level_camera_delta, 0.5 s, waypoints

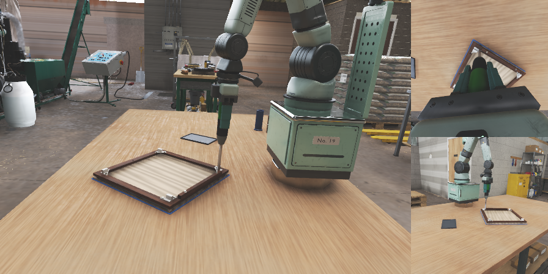R 67 206 843, -2 100 5, 12 5 -99, 35. Camera 396, 2 29 96, 100 -5 0

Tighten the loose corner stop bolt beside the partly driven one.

R496500507495500498490
